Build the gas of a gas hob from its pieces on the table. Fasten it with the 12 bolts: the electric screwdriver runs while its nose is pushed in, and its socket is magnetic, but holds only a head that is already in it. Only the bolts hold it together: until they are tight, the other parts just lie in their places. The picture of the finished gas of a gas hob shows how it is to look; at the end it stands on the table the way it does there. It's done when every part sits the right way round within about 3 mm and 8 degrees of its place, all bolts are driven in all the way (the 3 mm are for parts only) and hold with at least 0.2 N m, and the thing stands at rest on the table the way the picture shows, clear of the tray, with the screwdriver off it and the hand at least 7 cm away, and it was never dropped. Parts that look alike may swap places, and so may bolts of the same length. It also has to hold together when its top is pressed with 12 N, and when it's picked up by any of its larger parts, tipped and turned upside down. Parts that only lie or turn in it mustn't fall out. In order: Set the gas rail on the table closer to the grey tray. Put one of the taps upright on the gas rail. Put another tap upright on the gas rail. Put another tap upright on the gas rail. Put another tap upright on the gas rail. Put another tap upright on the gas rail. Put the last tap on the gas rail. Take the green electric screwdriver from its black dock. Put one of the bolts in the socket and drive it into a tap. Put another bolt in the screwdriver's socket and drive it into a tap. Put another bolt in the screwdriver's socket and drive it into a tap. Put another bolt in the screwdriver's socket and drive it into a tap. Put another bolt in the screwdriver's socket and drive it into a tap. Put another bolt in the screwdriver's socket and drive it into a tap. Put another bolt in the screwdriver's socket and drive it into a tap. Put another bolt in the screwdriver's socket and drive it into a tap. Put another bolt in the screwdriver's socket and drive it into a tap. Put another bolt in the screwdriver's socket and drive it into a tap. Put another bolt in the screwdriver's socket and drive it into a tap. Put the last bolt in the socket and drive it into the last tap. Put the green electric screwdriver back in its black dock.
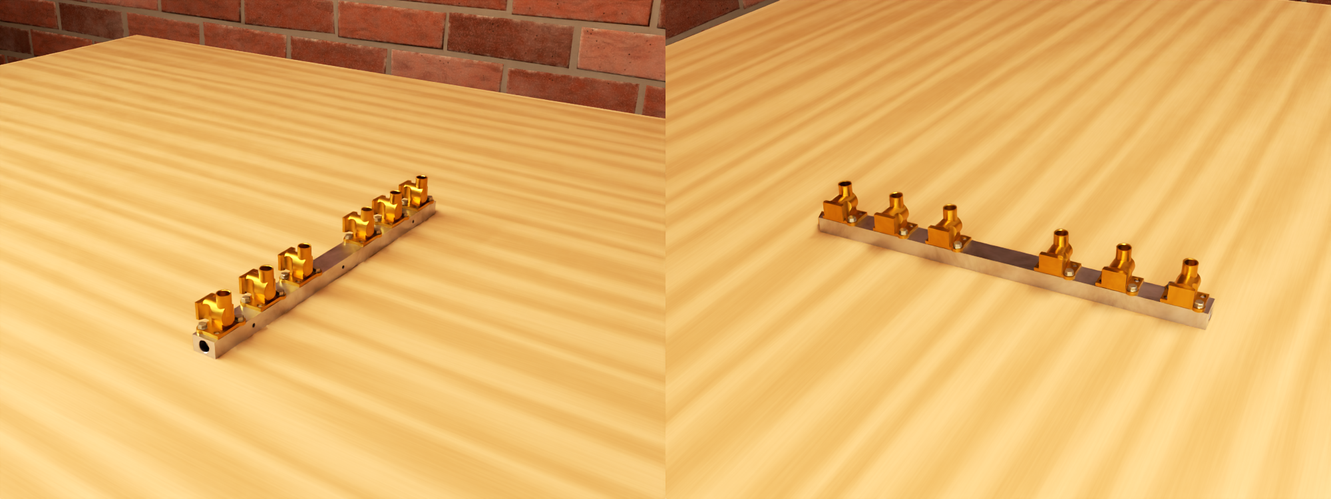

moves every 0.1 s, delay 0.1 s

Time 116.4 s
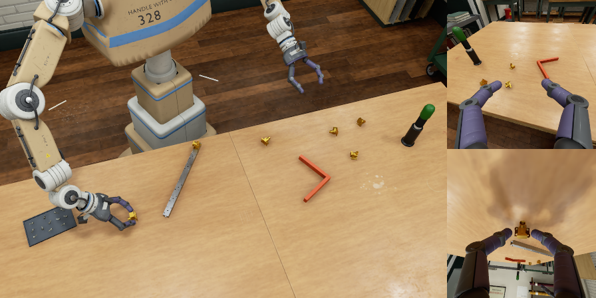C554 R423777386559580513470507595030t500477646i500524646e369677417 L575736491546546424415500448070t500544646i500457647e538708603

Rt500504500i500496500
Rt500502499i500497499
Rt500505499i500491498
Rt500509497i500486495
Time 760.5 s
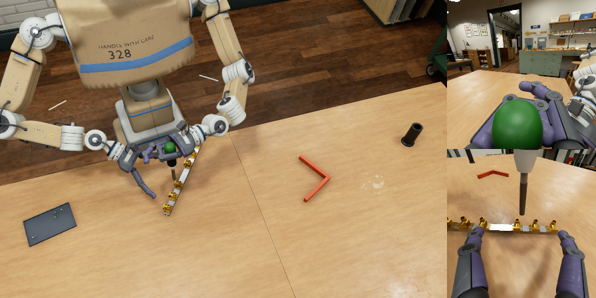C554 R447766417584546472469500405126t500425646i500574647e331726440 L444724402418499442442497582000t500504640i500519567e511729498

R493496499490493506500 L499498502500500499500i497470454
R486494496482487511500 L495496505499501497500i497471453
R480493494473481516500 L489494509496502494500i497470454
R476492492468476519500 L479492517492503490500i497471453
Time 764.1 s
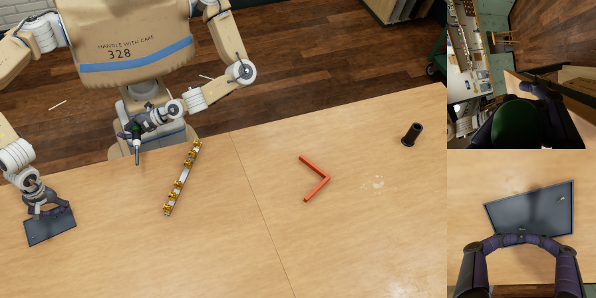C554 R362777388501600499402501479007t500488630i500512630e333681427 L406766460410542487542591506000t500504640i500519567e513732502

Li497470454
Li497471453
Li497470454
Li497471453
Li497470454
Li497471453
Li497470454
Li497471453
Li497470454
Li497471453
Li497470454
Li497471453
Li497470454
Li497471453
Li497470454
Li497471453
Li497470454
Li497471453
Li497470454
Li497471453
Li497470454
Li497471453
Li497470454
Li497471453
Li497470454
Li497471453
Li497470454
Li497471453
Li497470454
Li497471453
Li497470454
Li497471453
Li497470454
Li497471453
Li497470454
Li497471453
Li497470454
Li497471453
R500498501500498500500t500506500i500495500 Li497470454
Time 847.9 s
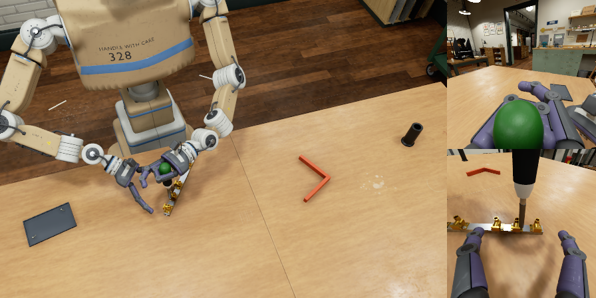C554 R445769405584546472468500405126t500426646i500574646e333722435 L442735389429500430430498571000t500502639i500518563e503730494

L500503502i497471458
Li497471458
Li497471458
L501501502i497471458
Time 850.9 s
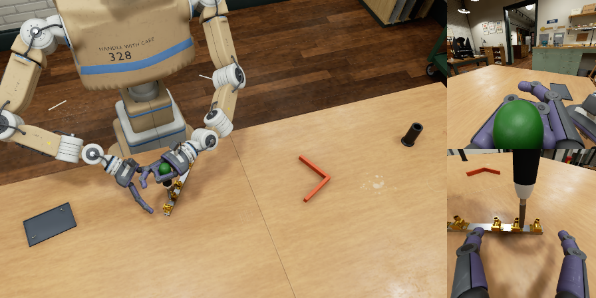C554 R445769405584546472468500405126t500426646i500574646e333722435 L442735388429501430430498571000t500502639i500518563e503730494

L500498502i497471458
Li497471458
L500499502i497471458
L501500502i497471458
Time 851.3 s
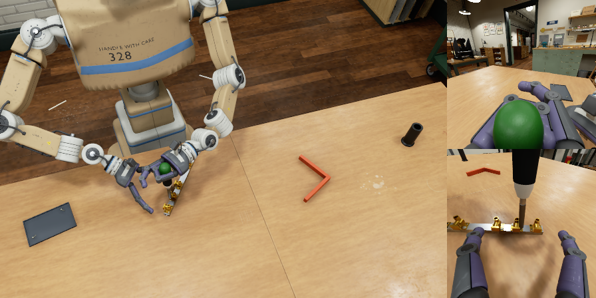C554 R445769405584546472468500405126t500426646i500574646e333722435 L442735389429500430430498571000t500502639i500518563e503730494

L501501502i497471458
L500502502i497471458
L500502502i497471458
Li497471458
Li497471458
L501501502i497471458
Li497471458
Li497471458
Li497471458
Li497471458
Li497471458
Li497471458
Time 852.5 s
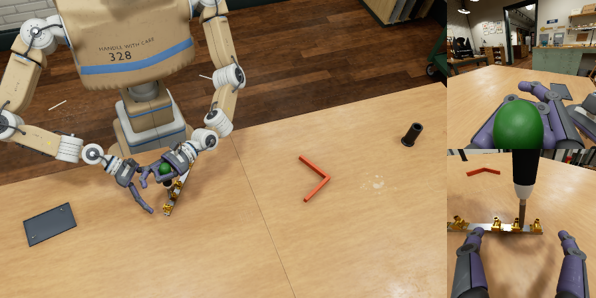C554 R445769405584546472468500405126t500426646i500574646e333722435 L442735389429501430430498571000t500502639i500518563e503730494

Li497471458
Li497471458
Li497471458
Li497471458
Li497471458
Li497471458
Li497471458
Li497471458
Li497471458
Li497471458
Li497471458
Li497471458
Li497471458
Li497471458
Li497471458
Li497471458
Li497471458
Li497471458
Li497471458
Li497471458
Li497471458
Li497471458
Li497471458
L501499502i497471458
L501496502i497471458
L501496502i497471458
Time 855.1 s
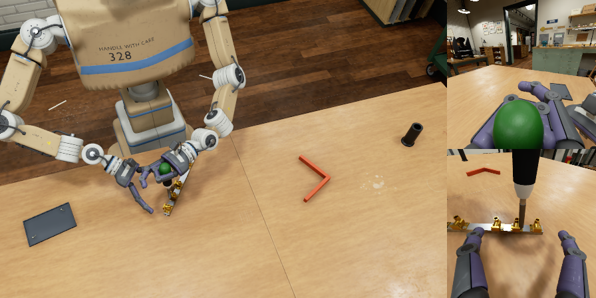C554 R445769405584546472468500405126t500426646i500574646e333722435 L442735389429501430430498571000t500502639i500518563e503730494

Li497471458
L500498502i497471458
Li497471458
L500499502i497471458
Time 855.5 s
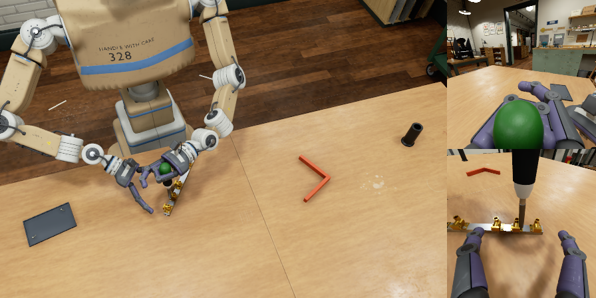C554 R445769405584546472468500405126t500426646i500574646e333722435 L442735389429500430430498571000t500502639i500518563e503731494

L500499502i497471458
L500500502i497471458
L501501502i497471458
Li497471458
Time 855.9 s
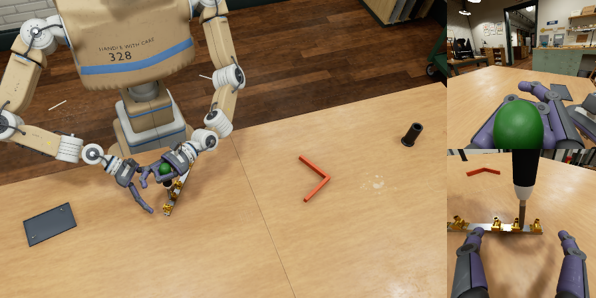C554 R445769405584546472468500405126t500426646i500574646e333722435 L442735389429499430430498571000t500502639i500518563e503731494

Li497471458
Li497471458
Li497471458
Li497471458
Li497471458
Li497471458
Li497471458
Li497471458
Li497471458
Li497471458
Li497471458
Li497471458
Li497471458
Li497471458
Li497471458
Li497471458
Li497471458
Li497471458
Li497471458
Li497471458
Li497471458
Li497471458
Li497471458
Li497471458
Li497471458
Li497471458
Li497471458
L501498502i497471458
L501496502i497471458
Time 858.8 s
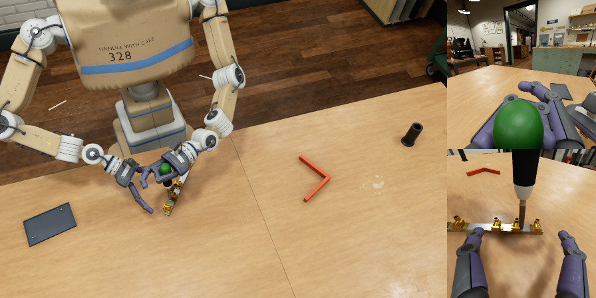C554 R445769405584546472468500405126t500426646i500574646e333722435 L442736389429500430430498571000t500502639i500518563e503730494

Li497471458
Li497471458
L500498502i497471458
L500499502i497471458
L500501502i497471458
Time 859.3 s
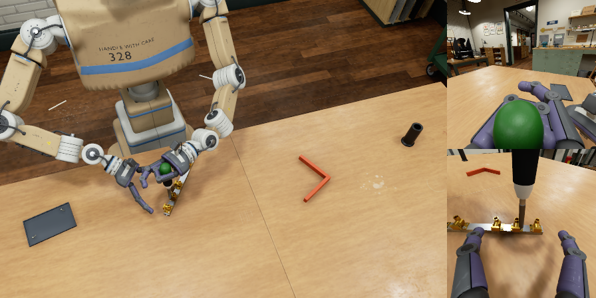C554 R445769405584546472468500405126t500426646i500574646e333722435 L442735389429500429430498571000t500502639i500518563e503731494

Li497471458
L500501502i497471458
Li497471458
Li497471458
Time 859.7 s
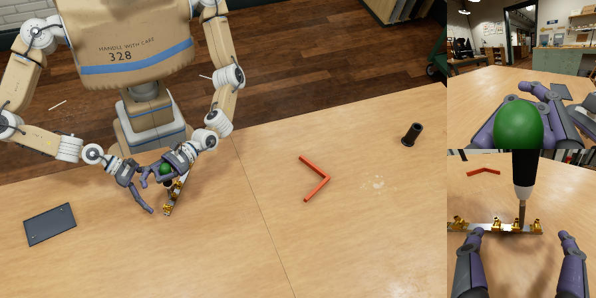C554 R445769405584546472468500405126t500426646i500574646e333722435 L442736389429500430430498571000t500502639i500518563e503730494

L501500502i497471458
Li497471458
Li497471458
Li497471458
Li497471458
Li497471458
Li497471458
Li497471458
Li497471458
Li497471458
Li497471458
Li497471458
Li497471458
Li497471458
Li497471458
Li497471458
Li497471458
Li497471458
Li497471458
Li497471458
Li497471458
Li497471458
Li497471458
L501499502i497471458
L501496502i497471458
Li497471458
Li497471458
Li497471458
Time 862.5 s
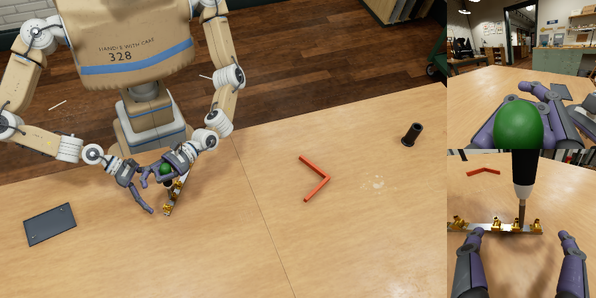C554 R445770405584546472468500405126t500426646i500574646e333722435 L442735389429500430430498571000t500502639i500518563e503731494

L500498502i497471458
L500500501i497471458
L500501501i497471458
Li497471458
Li497471458
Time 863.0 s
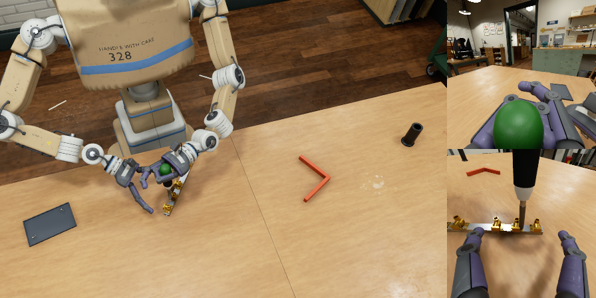C554 R445769405584546472468500405126t500426646i500574646e333722435 L442736388429500429430498571000t500502639i500518563e503731494

Li497471458
Li497471458
Li497471458
Li497471458
L501499502i497471458
L501500502i497471458
L501501502i497471458
L500501502i497471458
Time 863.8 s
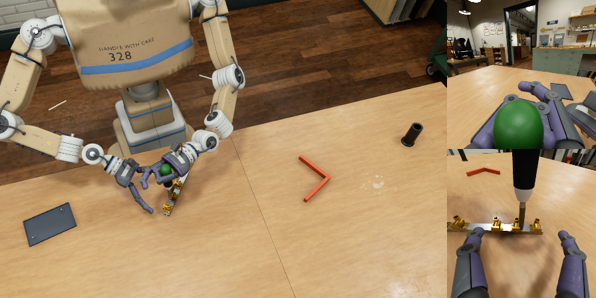C554 R445769405584546472468500405126t500426646i500574646e333722435 L442737388429499429430498571000t500502639i500518563e503731494

L500501502i497471458
L500503502i497471458
L501504502i497471458
L501504502i497471458
